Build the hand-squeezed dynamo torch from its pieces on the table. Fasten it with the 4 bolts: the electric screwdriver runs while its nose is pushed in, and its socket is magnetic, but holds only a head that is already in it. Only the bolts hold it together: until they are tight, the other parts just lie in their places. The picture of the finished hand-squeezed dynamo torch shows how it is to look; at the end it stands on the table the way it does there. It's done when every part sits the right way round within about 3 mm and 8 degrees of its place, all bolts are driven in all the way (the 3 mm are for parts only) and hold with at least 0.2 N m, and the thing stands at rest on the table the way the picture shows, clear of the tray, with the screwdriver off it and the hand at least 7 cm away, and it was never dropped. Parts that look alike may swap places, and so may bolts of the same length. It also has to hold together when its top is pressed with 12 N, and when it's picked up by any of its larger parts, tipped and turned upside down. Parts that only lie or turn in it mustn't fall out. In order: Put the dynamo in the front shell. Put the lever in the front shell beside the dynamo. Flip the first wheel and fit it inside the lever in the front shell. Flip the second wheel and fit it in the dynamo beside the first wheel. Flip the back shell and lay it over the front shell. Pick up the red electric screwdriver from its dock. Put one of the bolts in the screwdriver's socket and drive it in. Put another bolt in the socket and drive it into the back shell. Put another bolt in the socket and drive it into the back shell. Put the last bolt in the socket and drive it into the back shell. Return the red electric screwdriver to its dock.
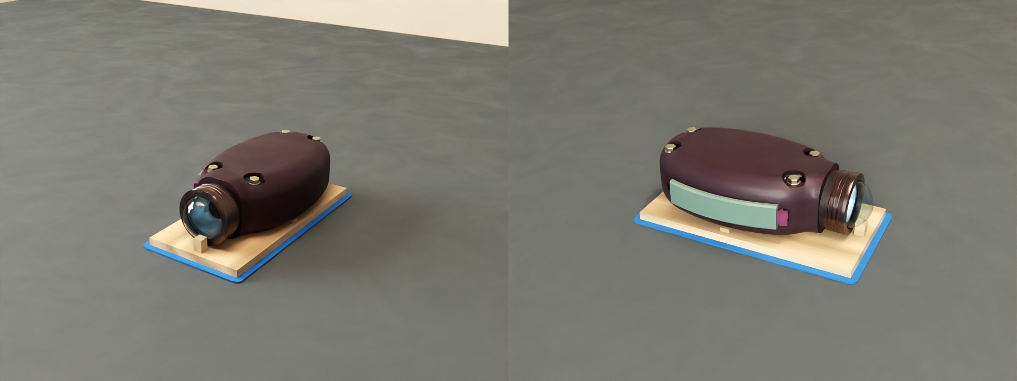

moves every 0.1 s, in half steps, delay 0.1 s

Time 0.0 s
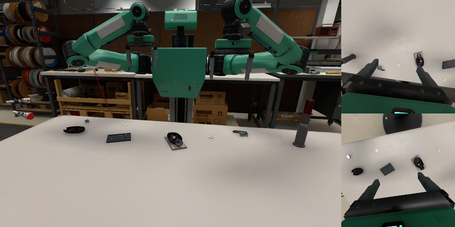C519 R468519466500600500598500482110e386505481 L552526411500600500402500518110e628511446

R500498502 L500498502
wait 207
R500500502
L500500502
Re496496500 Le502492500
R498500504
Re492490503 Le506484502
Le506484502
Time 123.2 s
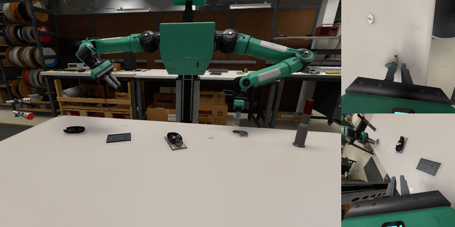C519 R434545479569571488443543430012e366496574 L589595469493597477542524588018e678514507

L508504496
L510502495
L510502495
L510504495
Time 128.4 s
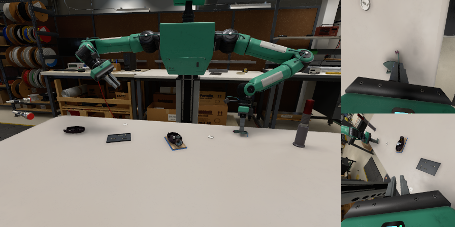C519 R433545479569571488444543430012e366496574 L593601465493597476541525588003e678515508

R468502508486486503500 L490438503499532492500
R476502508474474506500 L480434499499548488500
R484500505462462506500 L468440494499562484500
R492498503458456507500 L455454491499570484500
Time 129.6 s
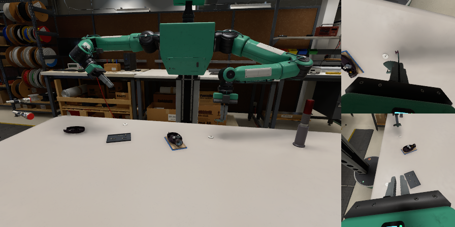C519 R425545480569571487499483401012e366491577 L564583458496599484597500476003e660521481

R500498502496496500500 L435496486501572488500
L433496484501572490500
L431496484501574490500
L435494484501572490500e431488448
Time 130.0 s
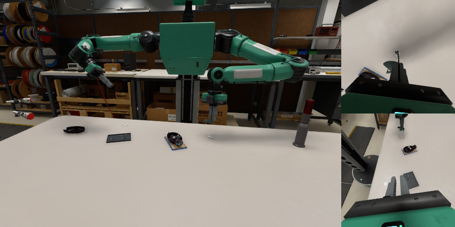C519 R425545480570571487502480402012e366491577 L549583455497599487571493430003e646523469

L437494486501572492500
L439494486501574492500
L439494486501574492500
L437492486502574494500
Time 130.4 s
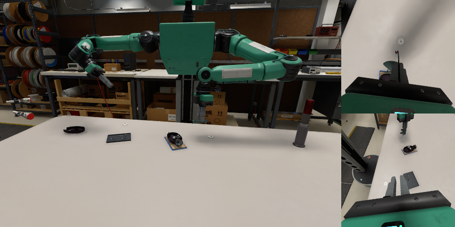C519 R425545480570571487502481402012e366491577 L536582451498599490524491403003e631520459

L435490486504572494500
L433490486504574494500
L435492486504572494500
L437494486502574496500
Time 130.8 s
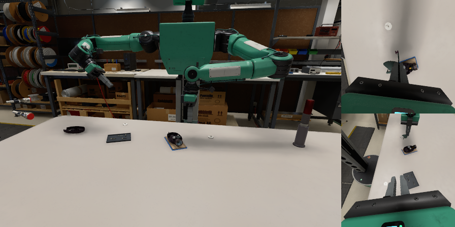C519 R425545480570571487502481402012e366491577 L521581448499600494470494405003e616516452

L437496486502574496500
L439498486504572496500
L439504488504570498500
L443512488504566498500
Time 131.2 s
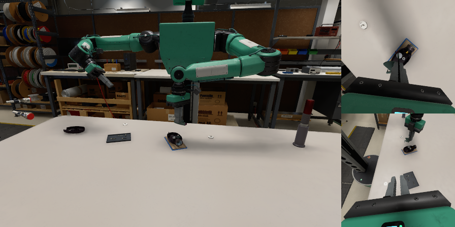C519 R425545480570571487502481402012e366491577 L509581445500600496430497429003e602513448

L449522489502558498500
L459530493502548500500
L476538496502536500500
L490536499500520500500
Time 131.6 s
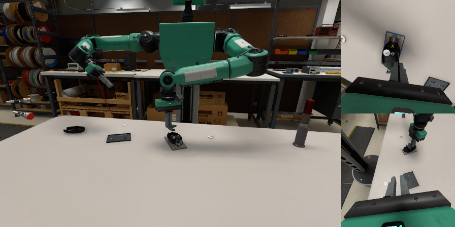C519 R425545480570571487502481402012e366491577 L498585442500600499406500465003e589514447

L498530500500510500500
L500518502
L502508502
hold
